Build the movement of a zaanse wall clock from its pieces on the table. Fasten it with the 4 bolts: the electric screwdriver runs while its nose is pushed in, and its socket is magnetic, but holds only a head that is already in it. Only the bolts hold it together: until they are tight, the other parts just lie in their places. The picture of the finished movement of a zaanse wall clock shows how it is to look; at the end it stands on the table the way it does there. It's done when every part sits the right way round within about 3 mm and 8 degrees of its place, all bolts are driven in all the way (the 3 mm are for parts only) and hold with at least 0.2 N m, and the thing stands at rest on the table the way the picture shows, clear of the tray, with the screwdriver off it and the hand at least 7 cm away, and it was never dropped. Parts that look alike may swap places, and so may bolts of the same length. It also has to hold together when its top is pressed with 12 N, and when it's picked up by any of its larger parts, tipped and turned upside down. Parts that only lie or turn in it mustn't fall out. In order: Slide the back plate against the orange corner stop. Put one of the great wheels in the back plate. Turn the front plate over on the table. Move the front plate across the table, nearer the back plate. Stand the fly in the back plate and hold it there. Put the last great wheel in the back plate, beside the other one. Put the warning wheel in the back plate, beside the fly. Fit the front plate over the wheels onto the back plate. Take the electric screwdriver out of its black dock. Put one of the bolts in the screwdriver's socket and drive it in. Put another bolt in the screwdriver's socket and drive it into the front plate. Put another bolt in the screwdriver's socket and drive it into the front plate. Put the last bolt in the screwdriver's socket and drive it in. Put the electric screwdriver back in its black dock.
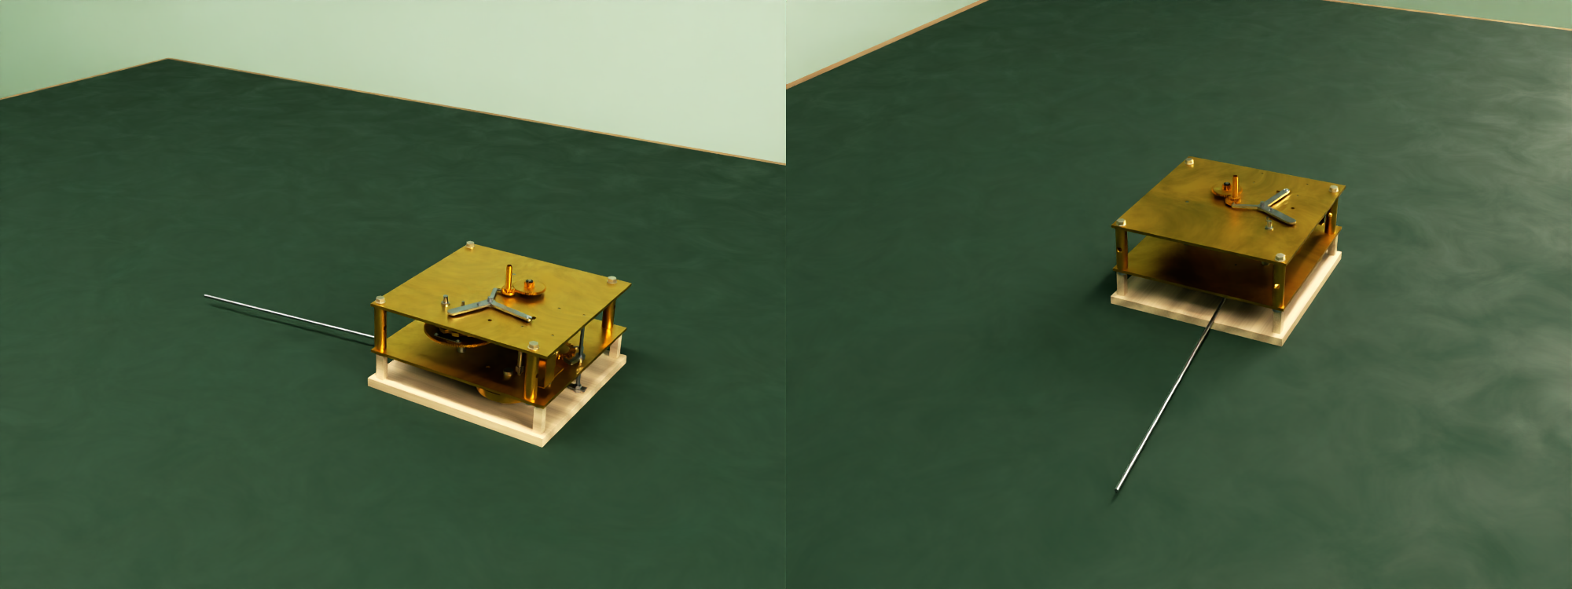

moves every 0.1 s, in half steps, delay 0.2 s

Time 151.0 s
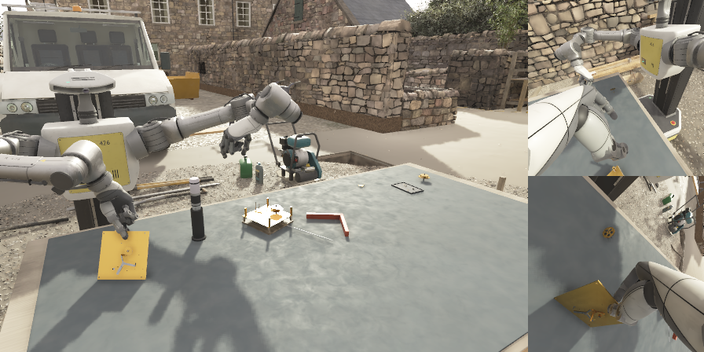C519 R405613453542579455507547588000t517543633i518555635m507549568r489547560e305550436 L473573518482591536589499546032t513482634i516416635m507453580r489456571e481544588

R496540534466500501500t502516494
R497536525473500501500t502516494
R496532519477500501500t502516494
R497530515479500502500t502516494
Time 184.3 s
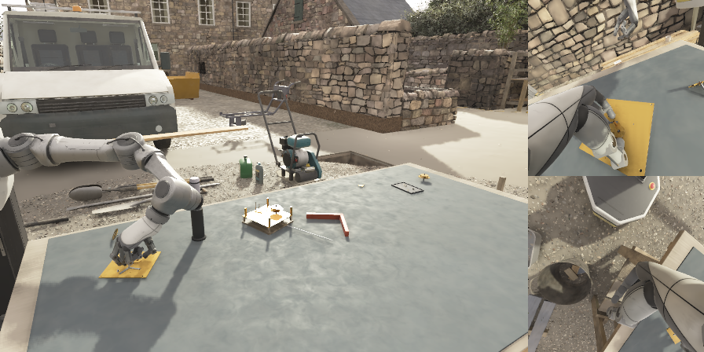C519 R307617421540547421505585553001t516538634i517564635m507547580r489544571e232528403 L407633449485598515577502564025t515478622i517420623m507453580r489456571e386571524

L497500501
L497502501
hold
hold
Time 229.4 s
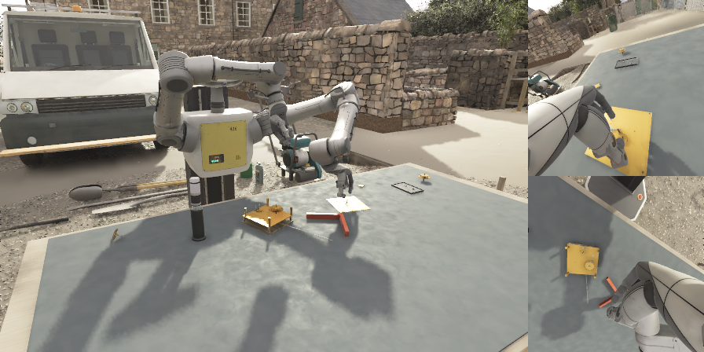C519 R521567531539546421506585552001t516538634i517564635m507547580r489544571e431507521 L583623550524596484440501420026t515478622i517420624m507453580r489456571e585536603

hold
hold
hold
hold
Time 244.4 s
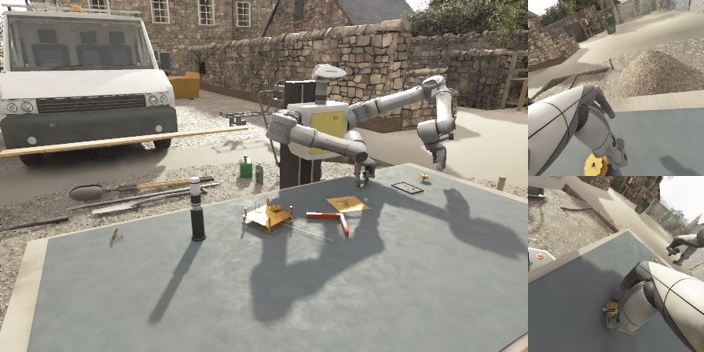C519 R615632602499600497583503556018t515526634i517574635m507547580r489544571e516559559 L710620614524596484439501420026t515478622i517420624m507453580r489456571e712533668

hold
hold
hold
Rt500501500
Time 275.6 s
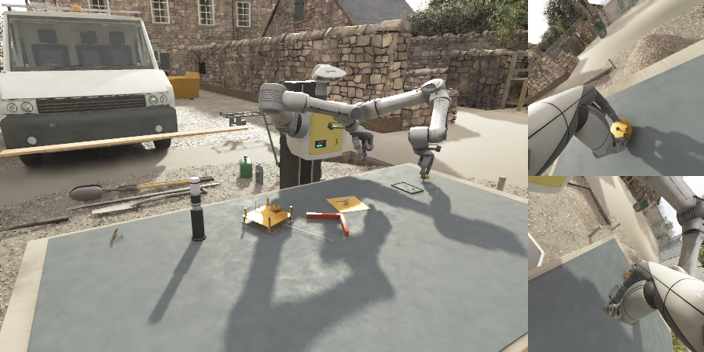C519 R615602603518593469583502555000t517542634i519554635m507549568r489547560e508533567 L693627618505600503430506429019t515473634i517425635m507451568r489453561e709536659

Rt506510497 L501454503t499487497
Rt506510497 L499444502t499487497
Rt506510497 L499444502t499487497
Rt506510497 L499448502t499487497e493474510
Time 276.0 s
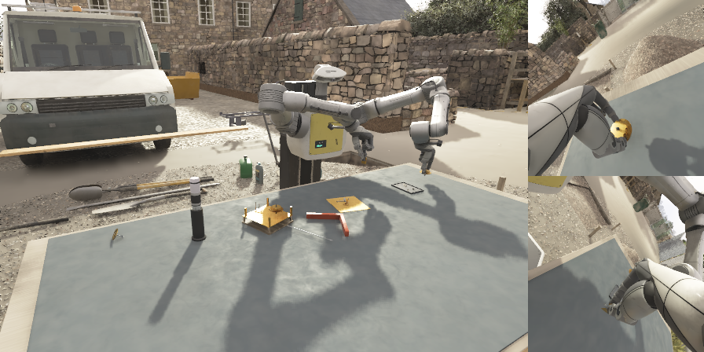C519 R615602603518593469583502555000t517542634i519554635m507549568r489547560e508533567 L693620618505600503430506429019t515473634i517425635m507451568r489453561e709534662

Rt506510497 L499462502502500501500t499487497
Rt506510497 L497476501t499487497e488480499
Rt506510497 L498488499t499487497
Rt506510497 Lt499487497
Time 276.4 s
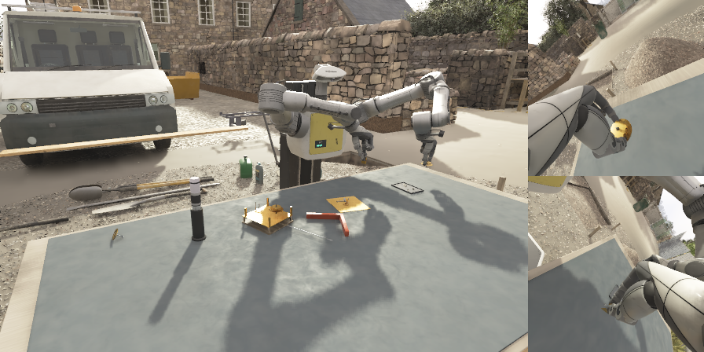C519 R615602603518593469583502555000t517542634i519554635m507549568r489547560e508533567 L693610619504600504430506429019t515473634i517425635m507451568r489453561e708528665

Rt506510496 L499498502t499487497
Rt506510496 Lt499487497
Rt506510497 Lt499487497
Rt506510497 Lt499487497
Rt506510497 Lt499487497
Rt506510497 Lt499487497
Rt506510497 Lt499487497
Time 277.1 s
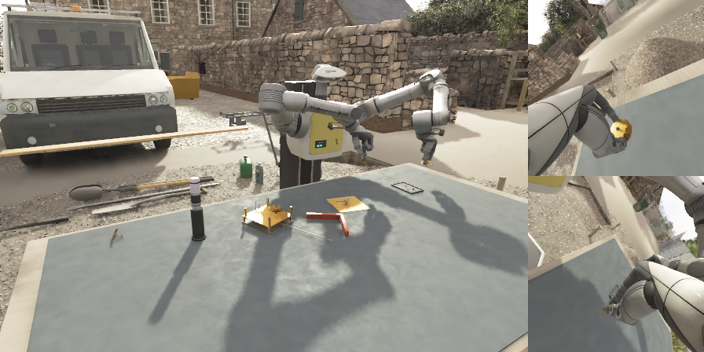C519 R615602603518593469583502555000t517542634i519554635m507549568r489547560e508533567 L693610618504600504430506429019t515473634i517425635m507451568r489453561e707526665

Rt506510497 Lt499487497
Rt506510497 Lt499487497
Rt506510497 Lt499487497
Rt506510497 Lt499487497
Rt506510497 Lt499487497
Rt506510497 Lt499487497
Rt506510497 Lt499487497
Rt506510497 Lt499487497
Rt506510496 Lt499487497
Rt506510496 Lt499487497
Rt506510497 Lt499487497i502515496
Rt506510497 Lt499487497
Rt506510497 Lt499487497
Rt506510497 Lt498487497
Rt506510497 Lt498487497
Rt506510497 Lt498487497
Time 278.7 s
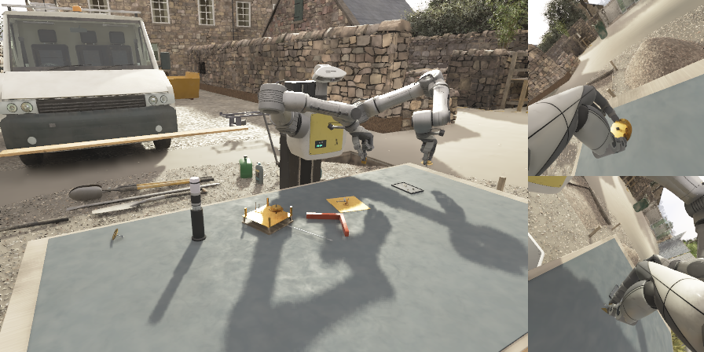C519 R615602603518593469583502555000t517542634i519554635m507549568r489547560e508533567 L693610618504600504430506429019t515473634i517425635m507451568r489453561e707526665

Rt506510497 Lt498487497
Rt506510497 Lt498487497
Rt506510497 Lt498487497
Rt506510497 Lt498487497
Rt506510497 Lt498487497
Rt506510497 Lt499487497
Rt506510497 Lt499487497
Rt506510496 Lt499487497
Rt506510496 Lt499487497
Rt506510497 Lt499487497
Rt506510497 Lt499487497
Rt506510497 Lt499487497
Rt506510497 Lt499487497
Rt506510497 Lt499487497
Rt506510497 Lt499487497
Rt506510497 Lt499487497
Rt506510497 Lt499487497
Rt506510497 Lt499487497
Rt506510497 Lt499487497
Rt506510497 Lt499487497
Rt506510497 Lt499487497 B500499500
Rt506510497 Lt499487497 B500495500
Rt506510496 Lt499487497 B500489500
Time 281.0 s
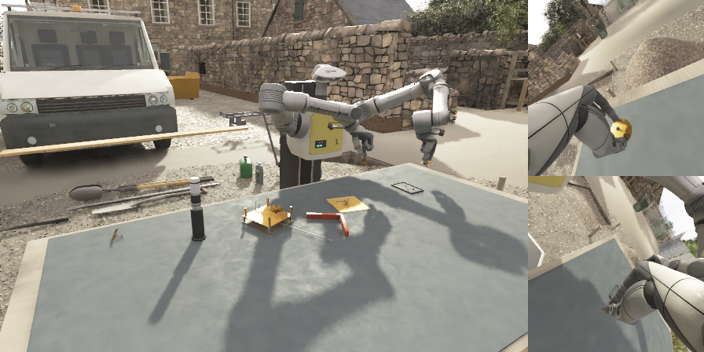C519 R615602603518593469583502555000t517542634i519554635m507549568r489547560e508533567 L693610618504600504430506429019t515473634i517425635m507451568r489453561e707526665

Rt506510496 Lt499487497 B500481500
Rt506510497 Lt499487497 B501474500
Rt506510497 Lt499488498 B501467500
Rt506510497 Lt499488498 B501461500
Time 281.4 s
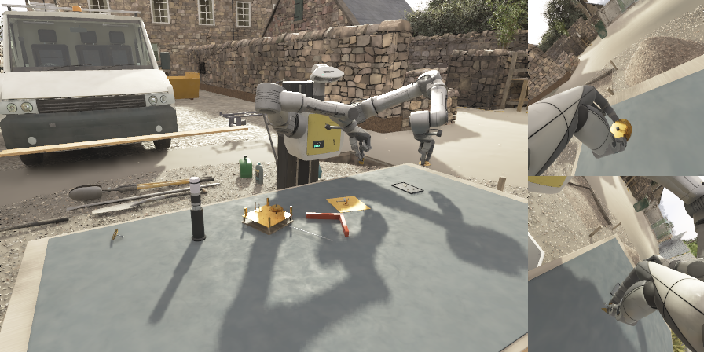C519 R610602600518593469583502555000t517542633i519554635m507549568r489547560e504533565 L688610616504600504430505429019t515473634i517425635m507451568r489453561e703526663

Rt506510497 Lt499487497 B501456500
Rt506510497 Lt499486497 B501450500
Rt506510497 Lt499486497 B501445500
Rt506510497 Lt499487497 B501440501
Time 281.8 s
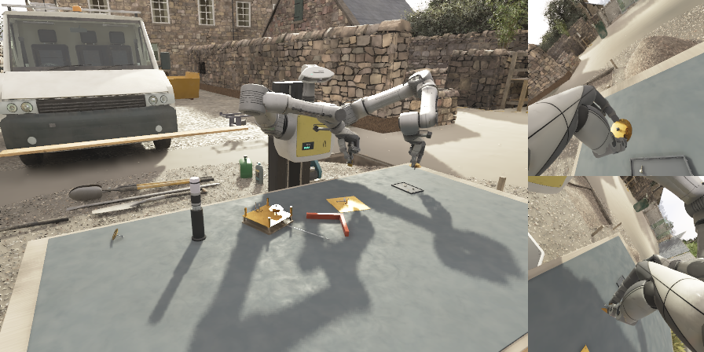C519 R595602592518593469583502555000t517542634i519554635m507549568r489547560e490533558 L673610608504600504430506429019t515474634i517425635m507451568r489453561e689526655

Rt506510497 Lt499487497 B501436501
Rt506510497 Lt499487497 B501433500
Rt506510497 Lt499486497 B501430500
Rt506510497 Lt499486497 B501428500
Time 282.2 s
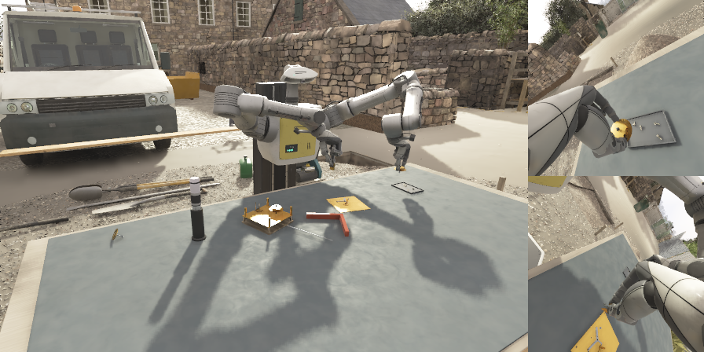C519 R572602580518593469583502555000t517542634i519554635m507549568r489547560e468533546 L650610596504600504430506429019t515474634i517425635m507451568r489453561e667526644

Rt506510497 Lt499486497 B501426500
Rt506510497 Lt499487497 B502426500
Rt506510496 Lt499487497 B502426500
Rt506510496 Lt499487497 B501427500
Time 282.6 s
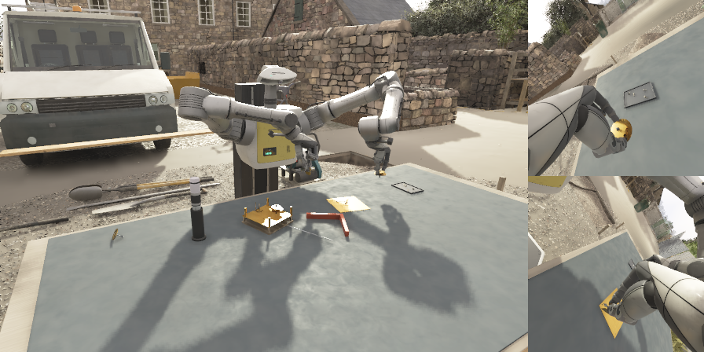C519 R544602565518593469583502555000t517542634i519554635m507549568r489547560e441533532 L622610581504600504430506429019t515474634i517425635m507451568r489453561e640526630

Rt506510497 Lt499486497 B501428501
Rt506510497 Lt499486497 B501430500
Rt506510497 Lt499486497 B501432500
Rt506510497 Lt499487497 B501436500
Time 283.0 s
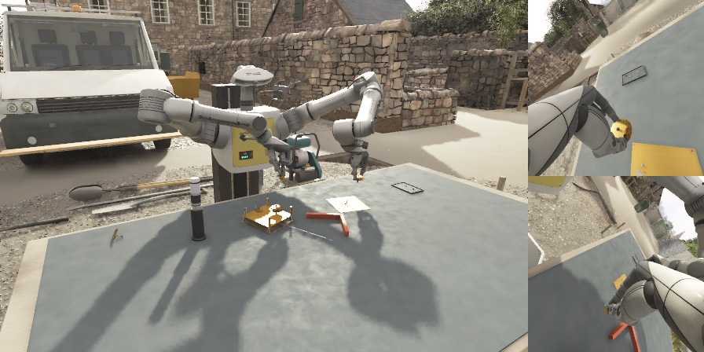C519 R517602551519593469583502556000t517542634i519554635m507549568r489547560e414533517 L595609567504600504430506429019t515474634i517425635m507451568r489453561e613526615

Rt506510497 Lt499487497 B502440500
Rt506510497 Lt499486497 B501444500
Rt506510497 Lt499486497 B501450500
Rt506510497 Lt499486497 B501455500
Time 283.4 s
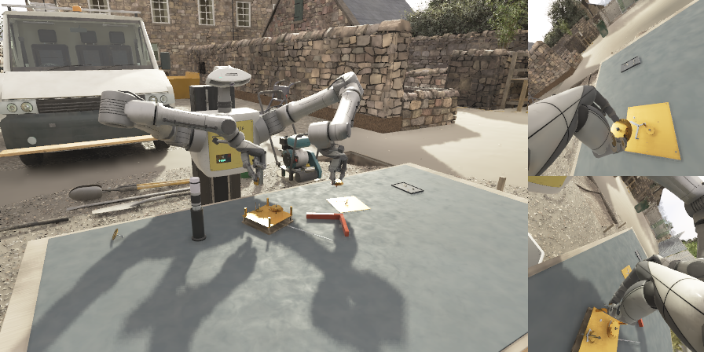C519 R493602538519593469583502556000t517542634i519554635m507549568r489547560e389533504 L571610554505600504430506429019t515474634i517425635m507451568r489453561e588526602

Rt506510497 Lt499487497 B501461500
Rt506510497 Lt499487497 B500467501
Rt506510497 Lt499486497 B500474500
Rt506510497 Lt499486497 B501481500
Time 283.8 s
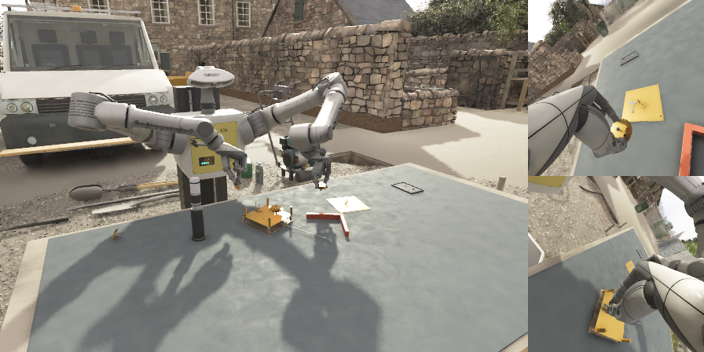C519 R477602529519593470583501556000t517542634i519554635m507549568r489547560e372533495 L555609545505600504430506429019t515474634i517425635m507451568r489453561e571526593

Rt506510497 Lt499486497 B501488500
Rt506510496 Lt500487497 B500494500
Rt506510496 Lt500487497
Rt506510497 Lt500486497
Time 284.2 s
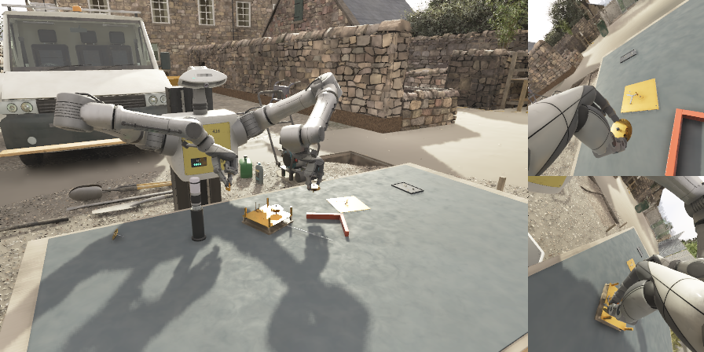C519 R471602526519593470583501556000t517542634i519554635m507549568r489547560e365533490 L549610542505600504430506429019t515474634i517425635m507451568r489453561e563526589

Rt506510497 Lt500486497
Rt506510497 Lt500486497
Rt506510497 Lt500487497
Rt506510497 Lt500487497
Rt506510497 Lt500486497
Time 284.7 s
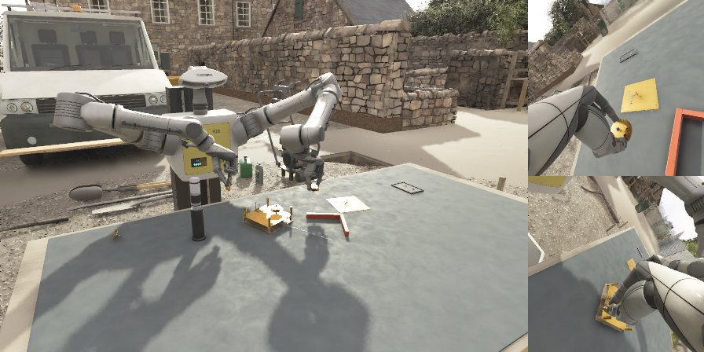C519 R471602526519593469583502556000t517542634i519554635m507549568r489547560e364533490 L549610542504600504430506429019t515474634i517425635m507451568r489453561e563526589

Rt506510497 Lt500486497
Rt506510497 Lt500486497
Rt506510497 Lt500487497
Rt506510497 Lt500487497
Rt506510497 Lt500486497
Rt506510497 Lt500486497
Rt506510497 Lt500486497
Rt506510496 Lt500487497
Rt506510496 Lt500487497
Rt506510497 Lt500486497
Rt506510497 Lt500486497
Rt506510497 Lt500486497
Rt506510497 Lt500487497
Rt506510497 Lt500487497
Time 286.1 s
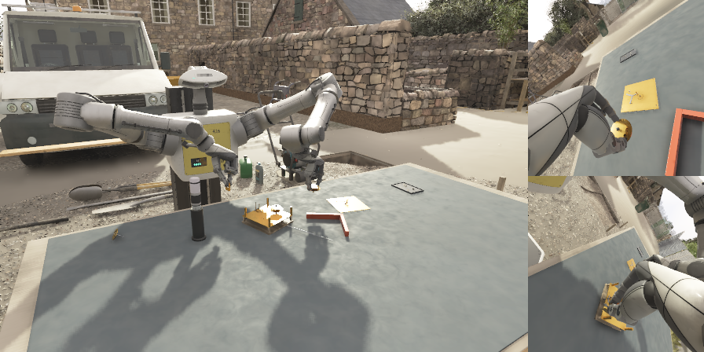C519 R471602526519593469583502556000t517542634i519554635m507549568r489547560e364533490 L549610542504600504430506429019t515474634i517425635m507451568r489453561e563526589

Rt506510497 Lt500486497
Rt506510497 Lt500486497
Rt506510497 Lt500486497
Rt506510497 Lt500487497
Rt506510497 Lt500487497
Rt506510497 Lt500486497
Rt506510497 Lt500486497
Rt506510497 Lt500486497
Rt506510496 Lt500487497
Rt506510496 Lt500487497
Rt506510497 Lt500486497
Rt506510497 Lt500486497
Rt506510497 Lt500486497
Rt506510497 Lt500487497
Rt506510497 Lt500487497
Rt506510497 Lt500486497
Rt506510497 Lt501486497
Rt506510497 Lt501486497
Rt506510497 Lt501487497
Rt506510497 Lt501487497
Rt506510497 Lt501486497
Rt506510497 Lt501486497
Rt506510497 Lt501487497
Rt506510496 Lt501487497
Rt506510496 Lt501487497
Rt506510497 Lt501486497
Rt506510497 Lt501486497
Rt506510497 Lt501487497
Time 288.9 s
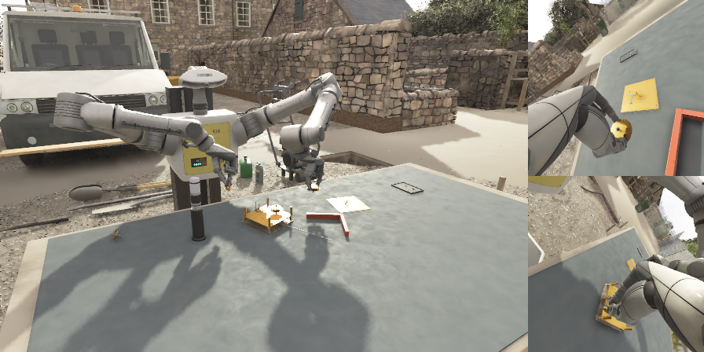C519 R471602526519593469583502556000t517542633i519554635m507549568r489547560e364533490 L549610542504600504430506429019t515474634i517425635m507451568r489453561e563526589

Rt506510497 Lt501487497
Rt506510497 Lt501487497
Rt506510497 Lt501486497
Rt506510497 Lt501486497
Rt506510497 Lt501487497
Rt506510497 Lt501487497
Rt506510497 Lt501487497
Rt506510497 Lt501486497
Rt506510497 Lt501486497
Rt506510496 Lt501487497
Rt506510496 Lt501487497
Rt506510497 Lt501487497
Rt506510497 Lt501486497
Rt506510497 Lt501486497
Rt506510497 Lt501487497
Rt506510497 Lt501487497
Rt506510497 Lt501487497
Rt506510497 Lt501486497
Rt506510497 Lt501486497
Rt506510497 Lt501487497
Rt506510497 Lt501487497
Rt506510497 Lt501487497
Rt506510497 Lt501486497
Rt506510497 Lt502486497
Rt506510496 Lt502487497
Rt506510496 Lt502487497
Rt506510497 Lt502487497
Rt506510497 Lt502487497
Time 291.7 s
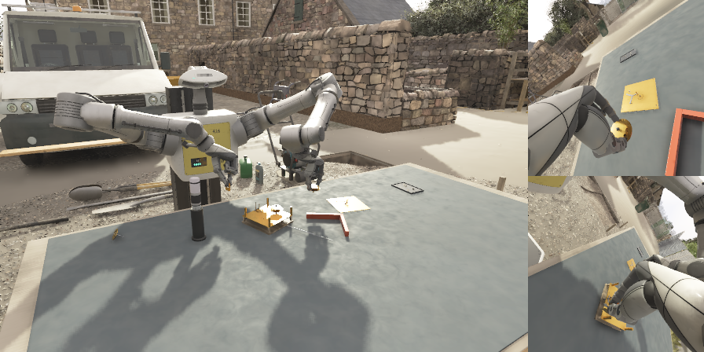C519 R471602526519593469583502556000t517542634i519554635m507549568r489547560e364533490 L549610542504600504430506429019t515474634i517425635m507451568r489453561e563526589

Rt506510497 Lt502487497
Rt506510497 Lt502487497
Rt506510497 Lt502487497
Rt506510497 Lt502487497
Rt506510497
Rt506510497
Rt506510497
Rt506510497
Rt506510497
Rt506510497
Rt506510496
Rt506510496
Rt506510497
Rt506510497
Rt506510497
Rt506510497
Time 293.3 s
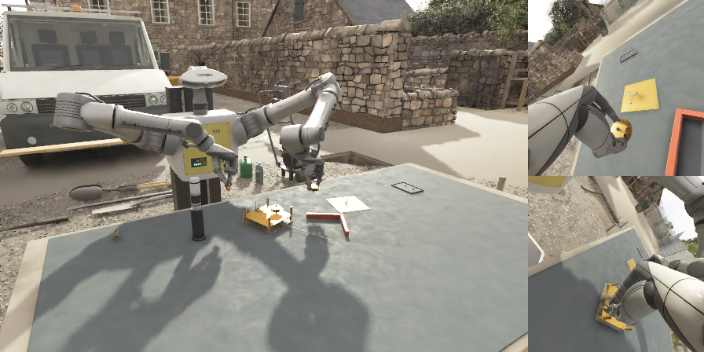C519 R471602526519593469583502556000t517542634i519554635m507549568r489547560e364533490 L549610542504600504430506429019t515474634i517425635m507451568r489453561e563526589

Rt506510497
Rt506510497
R500498500t506510497
R504498493506504502500t506510497 L494496498500494500500
R511500483512508503500t506510497 L486492493500486500500
R522504464523514506500t506510497 L472490484500476500500e475488466
R534506446533518508500t506510497 L462486477500464500500
R543508432542522509500t506510497 L455482470501454498500e466496453
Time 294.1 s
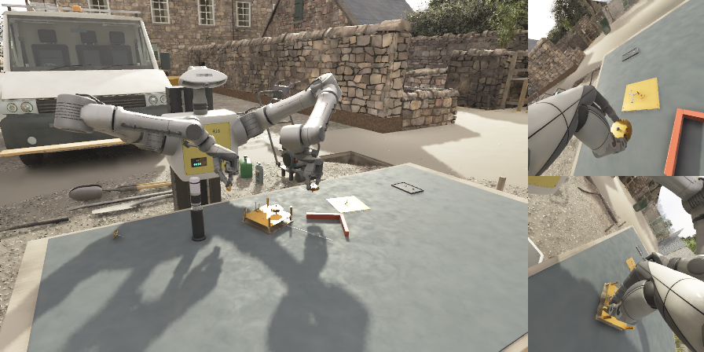C519 R472602524516595473585501553000t517542634i519554635m507549568r489547560e364535490 L547609541504600504433506426019t515474634i517425635m507451568r489453561e562527587

R546512427547526510500t506510497 L453482469501450498500
R546518425548528508500t506510496 L452482468500448500500
R546522425547528505500t506510496 L451484469500448500500
R546524425547528502500t506510497 L450488467500448500500
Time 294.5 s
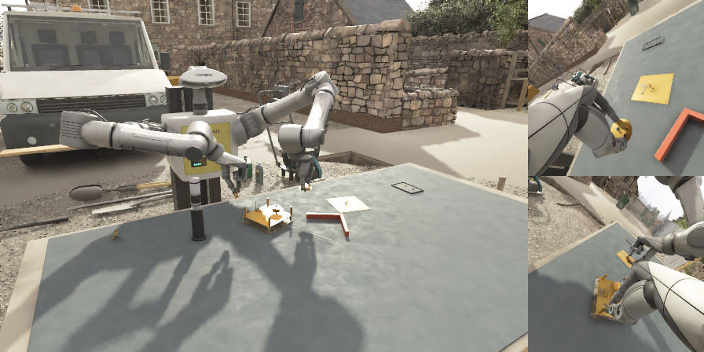C519 R480604512507600500592494538000t517542634i519554635m507549568r489547560e369547485 L538606535504600506459507409019t515474634i517425635m507451568r489453561e555525578

R544528426546526500500t506510497 L450490467500448500500
R543536428547526498500t506510497 L450492467499448502500
R542542430547528498500t506510497 L450494467497448501500e483516472
R542548427547528495500t506510497 L450498467500446500500
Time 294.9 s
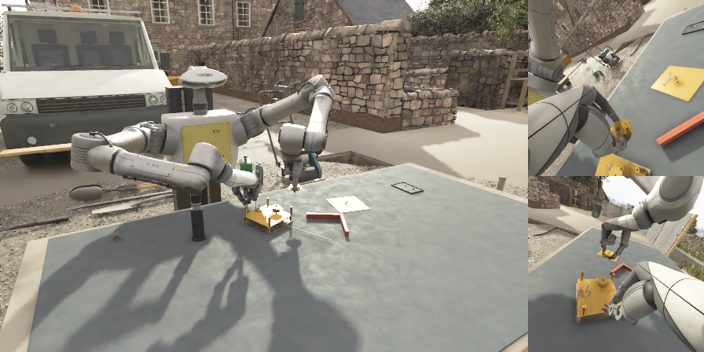C519 R491608496507594534598487516000t517542634i519554635m507549568r489547560e376562481 L526603528502600507497507400019t515474634i517425635m507451568r489453561e551528571

R541550429546528490500t506510497 L449502468500446500500
R539552435543528490500t506510497 L451506469499448502500
R537550445539524492500t506510497 L451508469499448502500
R526538462529518493500t506510497 L451508469499446502500i501515496
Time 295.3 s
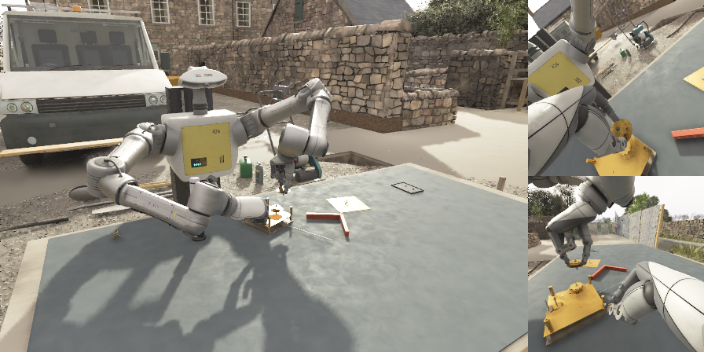C519 R500617481519576562598482492000t517542634i519554635m507549568r489547560e384581481 L515603520500600508535507407019t515474634i517425635m507451568r489453561e548531566

R516524477516512494500t506510497 L452510471499448502500
R508510491507506497500t506510497 L456514473499452502500
Rt506510497 L461518476499458502500
Rt506510496 L471524483497468501500
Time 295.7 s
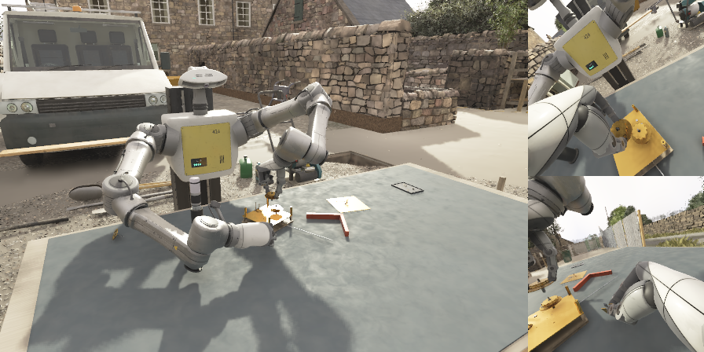C519 R506624471531560574595481475000t517542634i519554635m507549568r489547560e391595483 L504606512497600508567508426019t515474634i516425635m507451568r489453561e547534564

Rt506510496 L481532489497480501500
Rt506510497 L490536493499490502500
Rt506510497 L498534496499496502500
Rt506510497 L500526500
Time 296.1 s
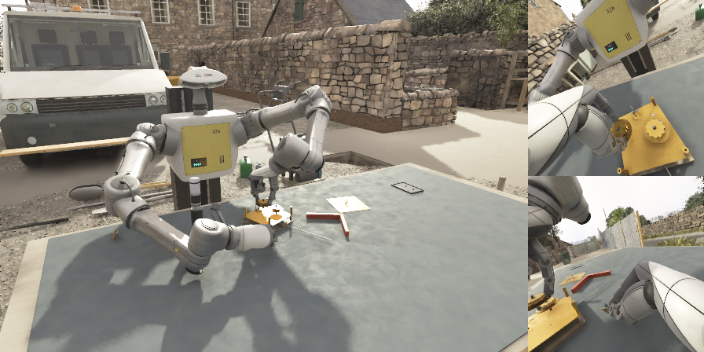C519 R507625471532559574595481474000t517542633i519554635m507549568r489547560e392595484 L497611507496600507583507445019t515474634i516425635m507451568r489453561e548537562

Rt506510497 L501514503
Rt506510497 L499504504
Rt506510497
Rt506510497
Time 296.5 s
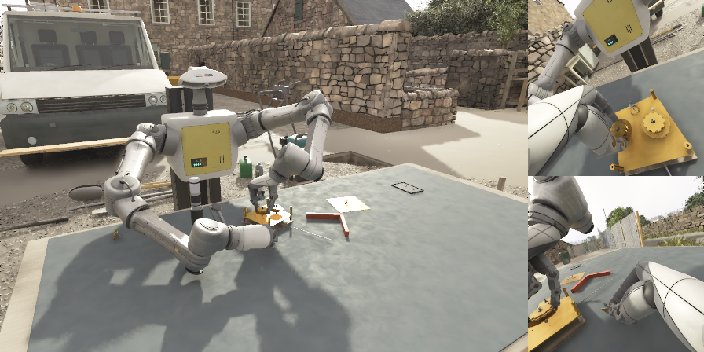C519 R507625471532559574595481474000t517542634i519554635m507549568r489547560e391595484 L496617506495600507584508446019t515474634i516426635m507451568r489453561e548541561

Rt506510497
Rt506510497
Rt506510497
Rt506510497
Rt506510496
Rt506510496 Lt502487497
Rt506510497 Lt502487497
Rt506510497 Lt502487497
Rt506510497 Lt501487497
Rt506510497 Lt501487497
Rt506510497 Lt501487497
Rt506510497 Lt501487497
Rt506510497 Lt501487497
Rt506510497 Lt501487497
Rt506510497 Lt501487497
Rt506510497 Lt501487497
Rt506510496 Lt501487497
Rt506510496 Lt501487497
Rt506510497 Lt501487497
Rt506510497 Lt501487497
Rt506510497 Lt501487497
Rt506510497 Lt501487497
Rt506510497 Lt501487497
Rt506510497 Lt500487497
Rt506510497 Lt500487497
Rt506510497 Lt500487497
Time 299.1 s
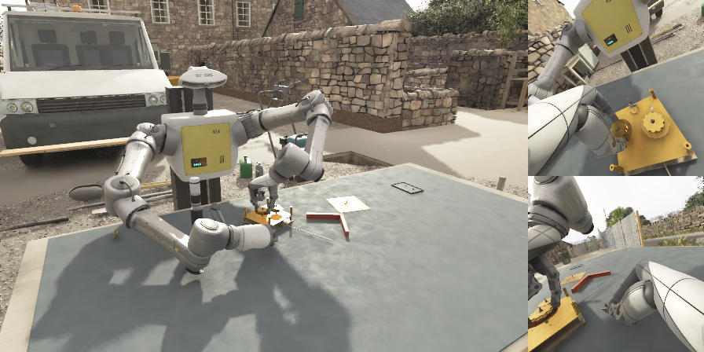C519 R507625471532559574595481474000t517542634i519554635m507549568r489547560e391595484 L496617506495600507584508446019t515474634i516426635m507451568r489453561e549541561

Rt506510497 Lt500487497
Rt506510497 Lt500487497
Rt506510497 Lt500487497
Rt506510496 Lt500487497
Rt506510496 Lt500487497
Rt506510497 Lt500487497
Rt506510497 Lt500487497
Rt506510497 Lt500487497
Rt506510497 Lt500487497
Rt506510497 Lt500487497
Rt506510497 Lt500487497
Rt506510497 Lt500487497
Rt506510497 Lt500487497
Rt506510497 Lt500487497
Rt506510497 Lt500487497
Rt506510496 Lt499487497
Rt506510496 Lt499487497
Rt506510497 Lt499487497
Rt506510497 Lt499487497
Rt506510497 Lt499487497
Rt506510497 Lt499487497
Rt506510497 Lt499487497
Rt506510497 Lt499487497
Rt506510497 Lt499487497
Rt506510497 Lt499487497
Rt506510497 Lt499487497
Rt506510497 Lt499487497
Rt506510497 Lt499487497
Rt506510496 Lt499487497
Rt506510496 Lt499487497
Rt506510497 Lt499487497
Rt506510497 Lt499487497
Rt506510497 Lt499487497
Rt506510497 Lt499487497
Rt506510497 Lt499487497
Rt506510497 Lt499487497
Rt506510497 Lt499487497
Rt506510497 Lt498487497
Rt506510497 Lt498487497
Rt506510497 Lt498487497
Rt506510496 Lt498487497
Rt506510496 Lt498487497
Rt506510497 Lt498487497
Rt506510497 Lt498487497
Rt506510497 Lt498487497
Rt506510497 Lt498487497
Rt506510497 Lt498487497
Rt506510497 Lt498487497
Rt506510497 Lt498487497
Rt506510497 Lt498487497
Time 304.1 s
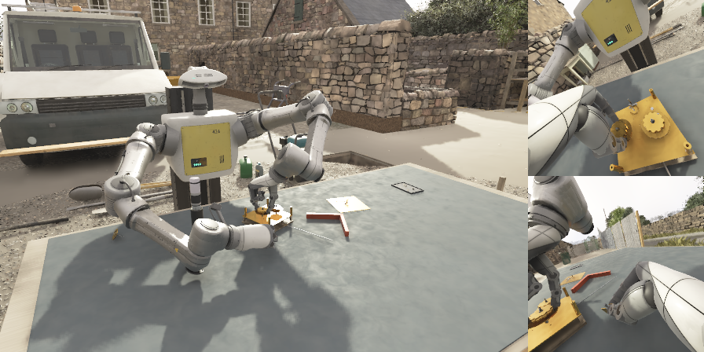C519 R507625471532559574595481474000t517542634i519554635m507549568r489547560e391595484 L496617506495600507584508446019t515474634i516426635m507451568r489453561e549541561

Rt506510497 Lt498487497
Rt506510497 Lt498487497
Rt506510497 Lt498487497
Rt506510496 Lt498487497
Rt506510496 Lt498487497
Rt506510497 Lt498487497
Rt506510497 Lt498487497
Rt506510497 Lt498487497
Rt506510497 Lt498487497
Rt506510497 Lt498487497
Rt506510497 Lt498487497
Rt506510497 Lt498487497
Rt506510497 Lt497487497
Rt506510497 Lt497487497
Rt506510497 Lt497487497
Rt506510496 Lt497487497
Rt506510496 L499500502499500497500t497487497
Rt506510497 L501504503t497487497
Rt506510497 L499504504499500497500t497487497i503515496
Rt506510497 L501504506501500496500t497487497
Rt506510497 L501504506501500496500t497487497
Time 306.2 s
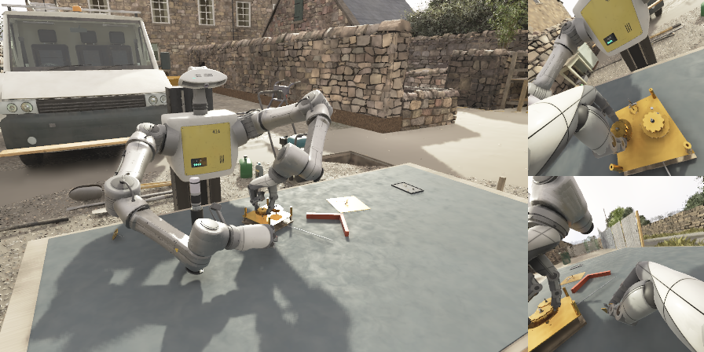C519 R507625471532559574595481474000t517542633i519554635m507549568r489547560e391595484 L496618506496600506584507446019t515474634i516426635m507451568r489453561e548541561

Rt506510497 L499504504501500496500t497487497
Rt506510497 L501502503499500497500t497487497
Rt506510497 Lt497487497
Rt506510497 Lt497487497
